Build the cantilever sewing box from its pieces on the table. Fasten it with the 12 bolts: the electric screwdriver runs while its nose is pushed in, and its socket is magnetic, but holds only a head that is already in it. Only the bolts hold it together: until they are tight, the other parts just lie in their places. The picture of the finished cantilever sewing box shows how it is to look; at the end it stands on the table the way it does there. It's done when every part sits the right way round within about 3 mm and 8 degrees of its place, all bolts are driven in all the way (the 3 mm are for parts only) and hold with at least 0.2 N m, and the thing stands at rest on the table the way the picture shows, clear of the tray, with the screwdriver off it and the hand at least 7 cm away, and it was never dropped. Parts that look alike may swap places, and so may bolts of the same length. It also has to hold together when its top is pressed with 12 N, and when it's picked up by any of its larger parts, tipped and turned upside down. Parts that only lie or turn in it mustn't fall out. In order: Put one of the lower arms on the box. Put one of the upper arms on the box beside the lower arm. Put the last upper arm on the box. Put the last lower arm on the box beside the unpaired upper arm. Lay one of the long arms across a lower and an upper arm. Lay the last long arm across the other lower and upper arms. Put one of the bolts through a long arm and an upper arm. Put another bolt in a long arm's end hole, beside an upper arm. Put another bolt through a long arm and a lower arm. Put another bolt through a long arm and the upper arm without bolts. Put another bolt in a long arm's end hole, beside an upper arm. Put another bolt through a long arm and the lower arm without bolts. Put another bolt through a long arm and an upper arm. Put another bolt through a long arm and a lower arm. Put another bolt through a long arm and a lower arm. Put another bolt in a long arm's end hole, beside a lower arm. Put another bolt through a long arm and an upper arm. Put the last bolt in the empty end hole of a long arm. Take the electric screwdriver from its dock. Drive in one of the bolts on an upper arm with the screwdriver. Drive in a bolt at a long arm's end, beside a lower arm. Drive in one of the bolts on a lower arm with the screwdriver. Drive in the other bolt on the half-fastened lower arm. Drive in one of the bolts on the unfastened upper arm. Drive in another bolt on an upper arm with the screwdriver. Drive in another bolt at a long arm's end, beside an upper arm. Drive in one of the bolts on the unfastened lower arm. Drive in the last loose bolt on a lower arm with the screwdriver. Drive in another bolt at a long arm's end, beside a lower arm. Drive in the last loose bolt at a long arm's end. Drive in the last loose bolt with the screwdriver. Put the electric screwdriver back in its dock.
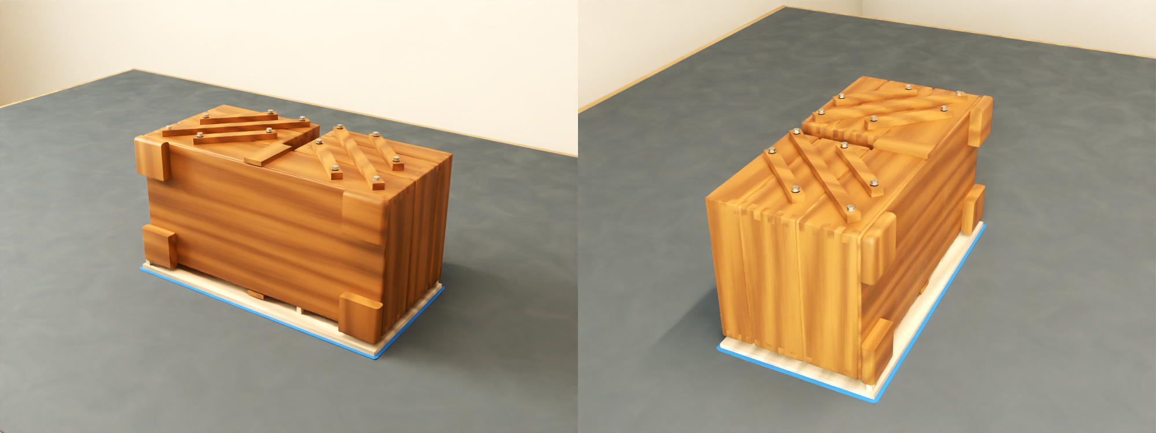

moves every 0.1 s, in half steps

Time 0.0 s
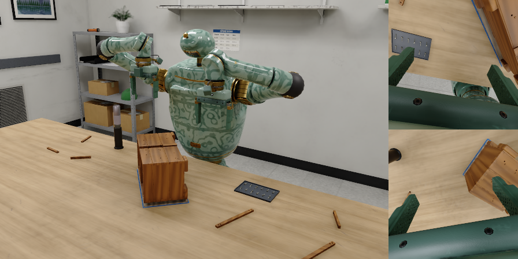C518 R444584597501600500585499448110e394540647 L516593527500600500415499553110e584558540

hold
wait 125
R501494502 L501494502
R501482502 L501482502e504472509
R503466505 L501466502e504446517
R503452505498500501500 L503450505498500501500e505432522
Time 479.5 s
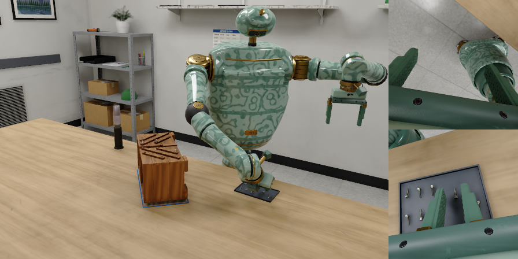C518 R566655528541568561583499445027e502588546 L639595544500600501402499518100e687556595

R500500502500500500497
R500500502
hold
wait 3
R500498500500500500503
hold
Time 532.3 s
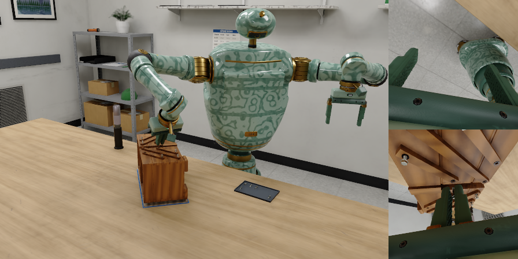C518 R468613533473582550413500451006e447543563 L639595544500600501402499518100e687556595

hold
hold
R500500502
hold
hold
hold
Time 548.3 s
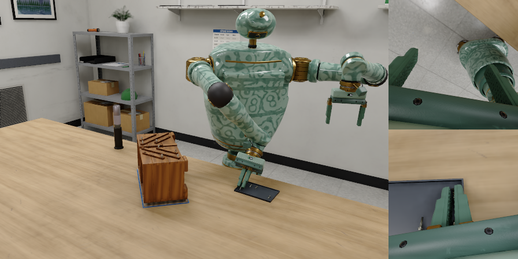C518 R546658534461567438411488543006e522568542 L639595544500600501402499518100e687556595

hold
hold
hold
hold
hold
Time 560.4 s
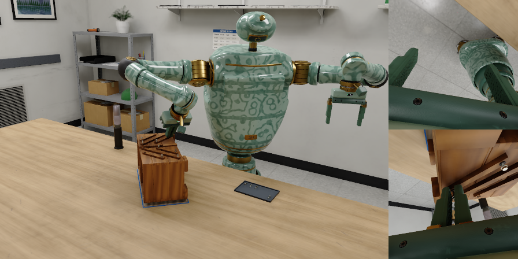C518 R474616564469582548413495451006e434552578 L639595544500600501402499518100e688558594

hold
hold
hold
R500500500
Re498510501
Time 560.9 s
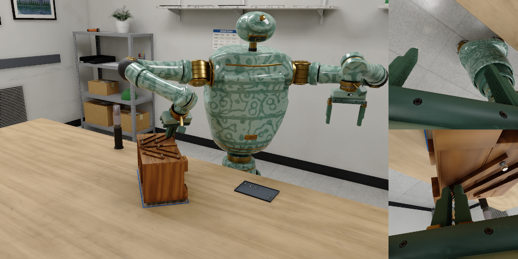C518 R474616564469582548413495451006e434552578 L639595544500600501402499518100e688558594

R500500500500500500514
R500500500500500500508
hold
hold
R500494500
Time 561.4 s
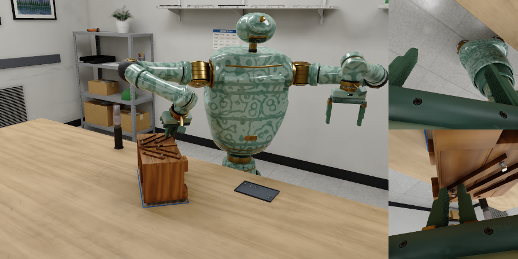C518 R474616564469582547413495451014e434553578 L639595544500600501402499518100e688558594

R503478495
R519464488493502502500
R552460482482508506500
R577464477471514509500
R592470477462518511500
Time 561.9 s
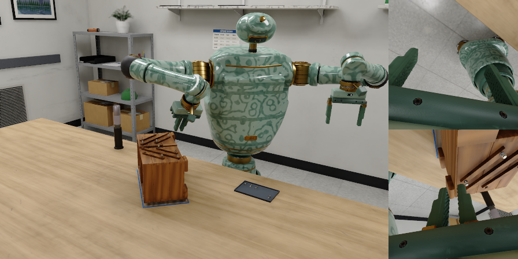C518 R486607559467587536410483459014e438549572 L639595544500600501402500518100e688558594

R598474476458520513500
R600474479456520512500
R600478477454520512500
R601488475453520509500
R599508474453522507505
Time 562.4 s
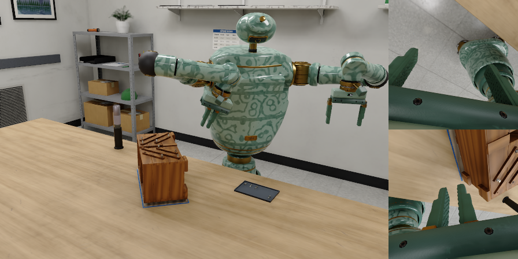C518 R512603553461592505409461488014e459543553 L639595544500600501402500518100e688558594

R588540478452522503500
R577566479453520499504
R570578482454518493500e584558458
R568582481453518489500
R566584481453518489500e592538477
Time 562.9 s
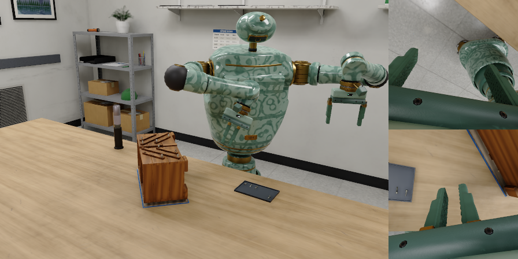C518 R532621547461588474408466521018e483553540 L639595544500600501402500518100e688558594

R566584481453516489500e605518482
R569582479454516487505e618514489
R568582481456516487503e626520499
R566580481456516487500e633524511
R561576486458514488500e630528523
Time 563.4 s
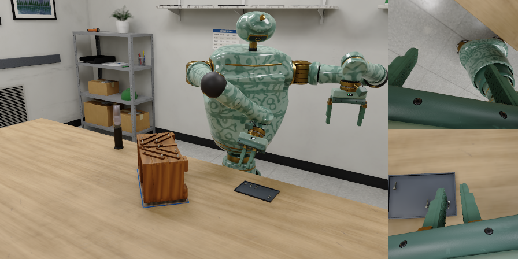C518 R550643542463576446411488545021e516558539 L639595544500600501402500518100e688558594

R550568489464512489500e610534529
R537554490473508492500
R519542496487504495500
R506528499496502499504
R500514500
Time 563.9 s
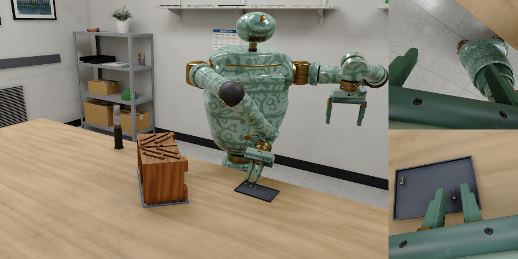C518 R556655540462568437414499551025e533567544 L639595544500600501402500518100e688558594

hold
R500500502500498498497
hold
R500498500500500500500
hold
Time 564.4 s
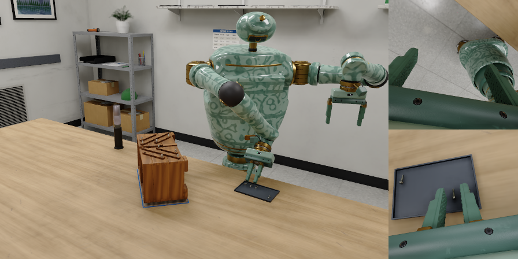C518 R556655540462568437414499551022e533568544 L639595544500600501402499518100e688558594

hold
hold
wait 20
R500500502500500500489
R498506500500504500500
R497514497500510500500
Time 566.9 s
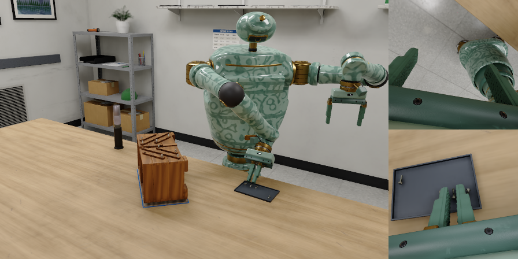C518 R556656540461568438415499553011e533568544 L639595544500600501402499518100e688558594

R497516495
R500514498500504500500
R500508500
hold
R500504502500500500489
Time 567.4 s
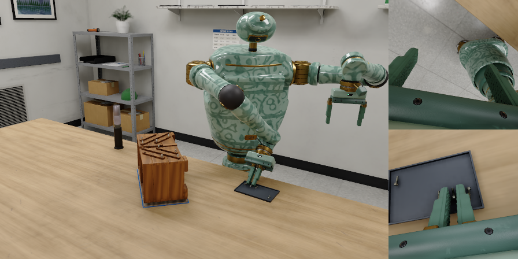C518 R556658539459568439417499555009e533571544 L639595544500600501402499518100e688558594

hold
hold
hold
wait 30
R498496501502500499500
R498478501
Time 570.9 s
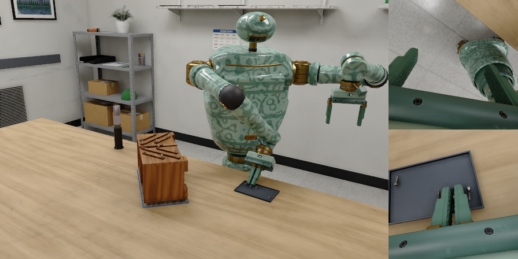C518 R556658540459568439417499555006e533571544 L639595544500600501402499518100e688558594

R490456500505508495500
R470440503515522487500
R455432506525534481500
R449430506532542479500
R447432506532546477500
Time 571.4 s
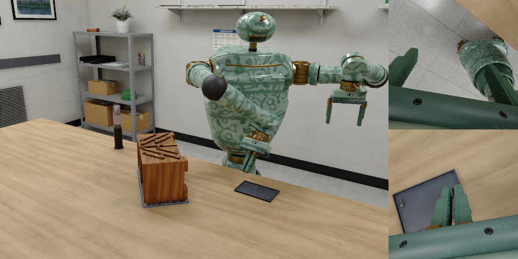C518 R548643540458581461431499572006e513560538 L639595544500600501402499518100e688558594

R448436504531546474500
R449438500527546474500
R452442495525548473500
R450448492524548471500
R449452490520548470500
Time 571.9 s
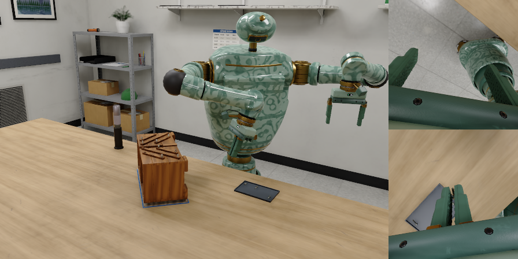C518 R535626539472596498465492593006e479557541 L639595544499600501402499518100e688558594

R447456487516550469500
R445460483512550468500
R441464480509550469500e398508566
R436466476505552470500
R430468475501552469500
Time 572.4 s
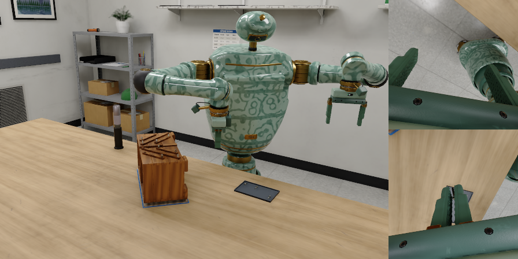C518 R520615534505599513507486599006e451560557 L639595544500600501402499518100e688557594

R420474473499552471500
R413478469494552474500
R410482470492550475500
R408486474489550477500
R403492475484548480500
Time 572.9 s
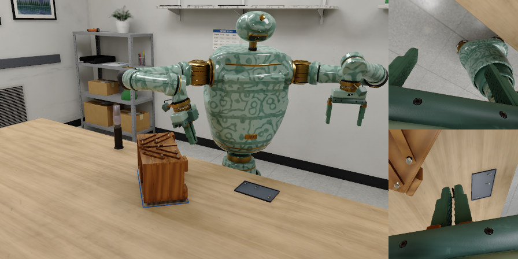C518 R497610526533595499548484586006e431562582 L639595544500600501402499518100e688558594

R398494480481546483500
R397494485480544487500
R393494491480544489500e478494600
R392498495480542491500
R399500494480538491500
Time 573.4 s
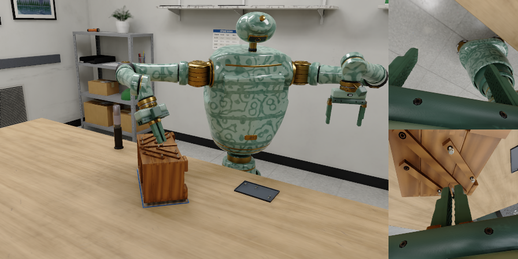C518 R469609522537587468578490562006e424560609 L639595544500600501402499518100e688558594

R415504496483532494500
R438512500489524495500e500504543
R469520501494512499500
R492522500
R500514500
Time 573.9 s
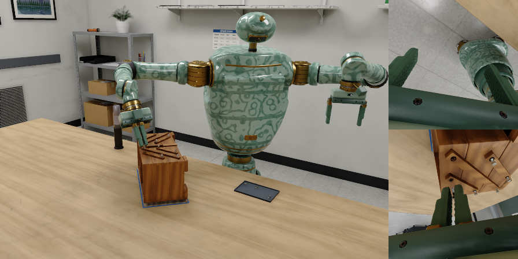C518 R455612521534582454587492549006e424560619 L639595544500600501402499518100e688558594

R500504500500500500500
R500500502
hold
hold
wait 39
R501506502
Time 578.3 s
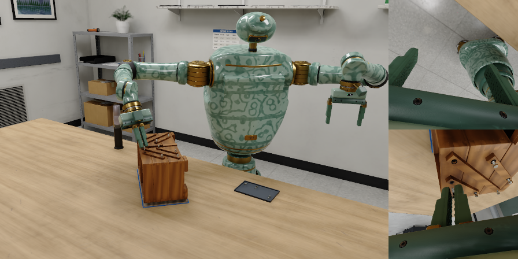C518 R455613521534582454587492548006e424560619 L639595544500600501402500518100e688558594

R501510502
R501510502
R501506502
R501504502
R500504500
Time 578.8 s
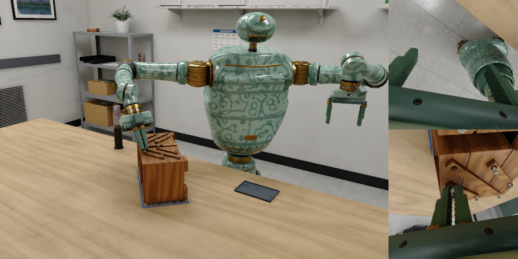C518 R455615522534582454587492548006e424560619 L639595544500600501402499518100e688558594

R498504500
hold
R498506500
hold
R500504500
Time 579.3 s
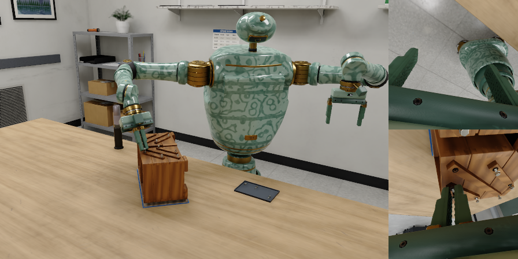C518 R455616522534582454587492548006e424560619 L639595544500600501402499518100e688558594

hold
hold
hold
hold
hold
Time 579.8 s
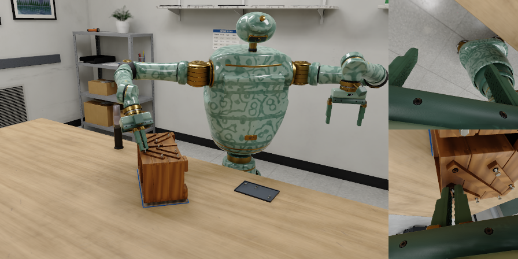C518 R455616522534582454587492548006e424560619 L639595544500600501402500518100e688558594

hold
hold
hold
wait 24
R500500502
R500502502
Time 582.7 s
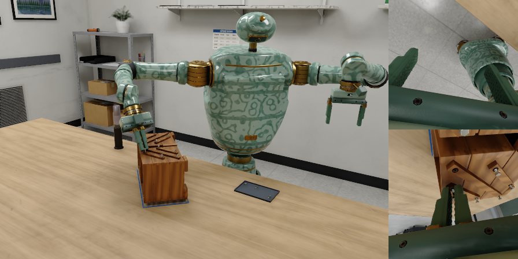C518 R455616522534582454587492548006e424560619 L639595544500600501402500518100e688558594

R500504502
R500504502
R500502502500500500514
R500500502500500500508
hold
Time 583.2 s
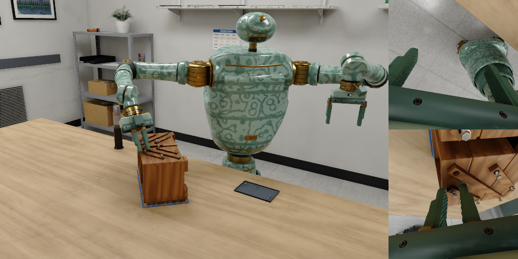C518 R455617522534582454587492549014e424560619 L639595544500600501402499518100e688558594

hold
R500492502
R496476507
R505462505499496506500
R533454491494488517500
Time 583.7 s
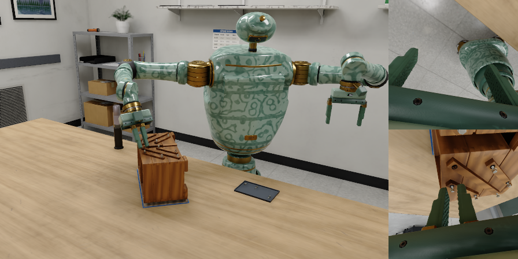C518 R455612523533582454587493549014e424559620 L639595544500600501402500518100e688558594

R563454478492478527503
R580460466488472534500
R587466461487470538495
R589468464487470538500
R589470464487470538500
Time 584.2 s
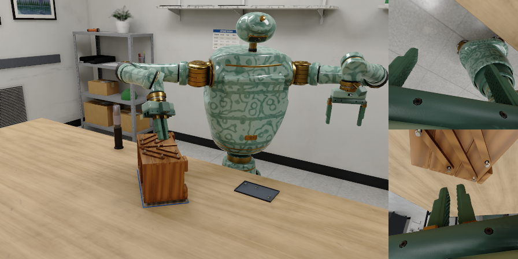C518 R476602515519585451570524568012e425560603 L639595544500600501402500518100e688558594

R589474464488468540500e528508392
R591484471488466542500
R594500484490466543500e549502392
R593522500492466543503
R587538515494466544500
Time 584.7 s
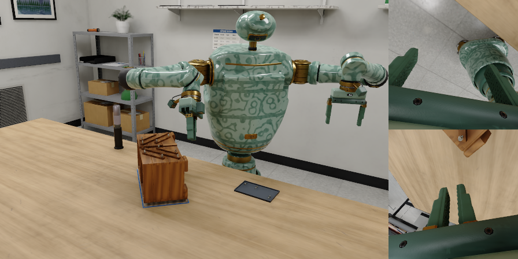C518 R500601509501584446531551580015e436561574 L639595544500600501402500518100e688557594

R581552530498468543500
R576560537502472542500e574500413
R576562537507472541503e589474412
R574562534509472539500e607458415
R570560535509472539500e622460422
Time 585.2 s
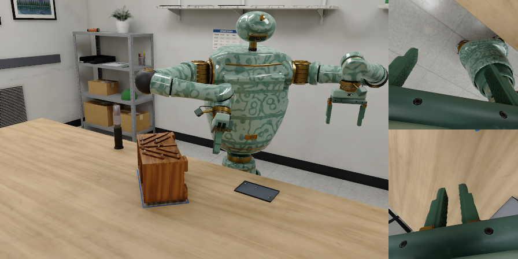C518 R521617517484583446488552584018e458558551 L639595544500600501402500518100e688558594

R569562539509472541500
R573558540511472540500e643490444
R575556539511472540500e651492460
R574556536511472540505
R573560538511472540500
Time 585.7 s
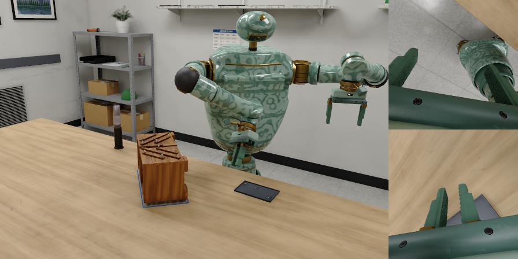C518 R540633527467578447450533580023e497555538 L639595544500600501402500518100e688557594

R573562538511472540500e647526504
R574556536511472540500
R570552535510474535500
R558550531509478529500
R540546520506484520503
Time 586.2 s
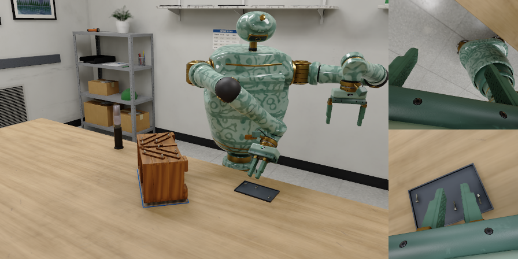C518 R558649536454569445426504567023e531565543 L639595544500600501402500518100e688558594

R521538507503490511500
R506526501501496502497
hold
R500502500
hold
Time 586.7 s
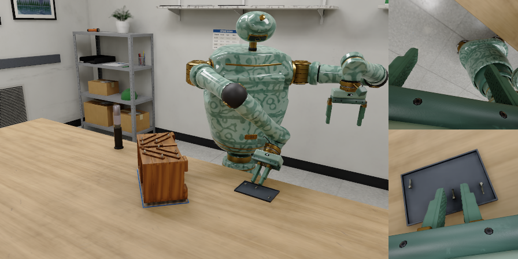C518 R561655537453568444423499564023e536570546 L639595544500600501402500518100e688558594

hold
hold
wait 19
R500500502500500500489
R500506500500502500500
R499514498500504500496
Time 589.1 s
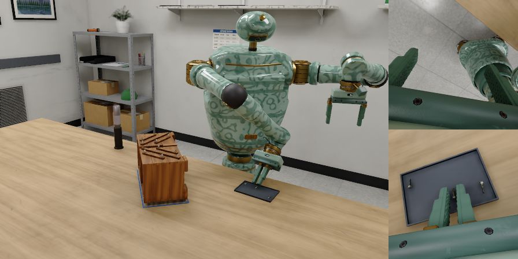C518 R561656537453568444424500564010e536570546 L639595544500600501402499518100e688558594

R499518496500504500500
R499514498
R500508500
hold
hold
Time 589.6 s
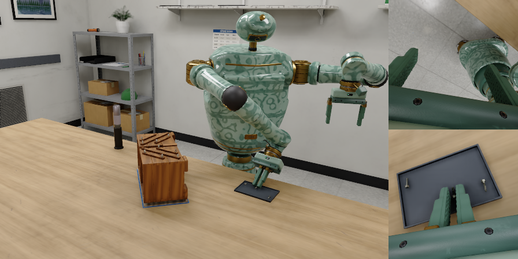C518 R561658536452568445425500566010e536573546 L639595544500600501402499518100e688558594

R498504500500500500490
hold
hold
hold
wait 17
R498502500
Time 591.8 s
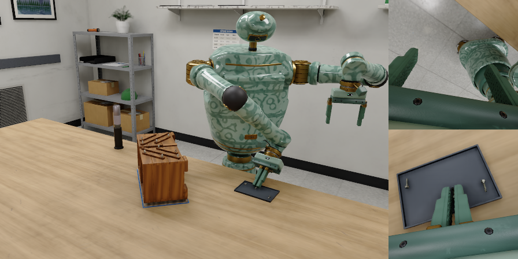C518 R561658536451567444425500566006e536573546 L639595544500600501402499518100e688558594

R498488501
R494468501502502499500
R474448496508512494500
R452438493515524489500
R439434489518532484500
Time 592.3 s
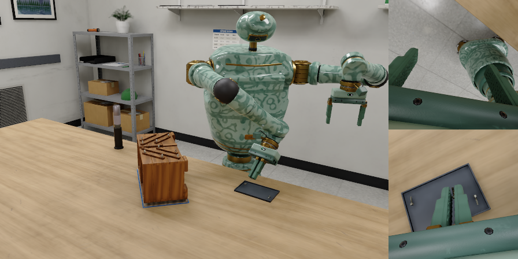C518 R555647535450574455432499574006e528565542 L639595544500600501402499518100e688558594

R435432488521536482500
R431434488521536480500
R429436487521538480500
R425438486520540478500
R425436486518542476500
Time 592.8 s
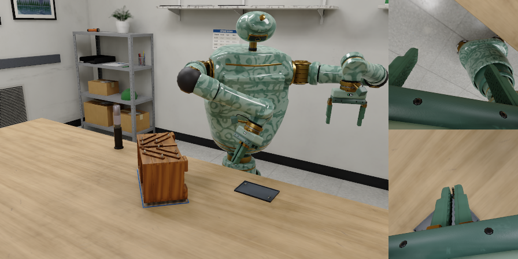C518 R536630531457589487460495592006e495555538 L639595544499600501402499518100e688558594

R425436488515544471500
R422438490513546470500
R422444491509546469500
R422450490508546467500
R424454492504548466500
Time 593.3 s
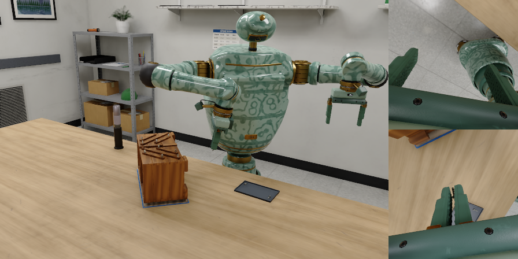C518 R516614528485599508499491600006e460553550 L639595544499600501402499518100e688558594

R425458494500548467500
R423464496497548468500
R418472497495548470500
R414480498491548471500
R414484500487546470500
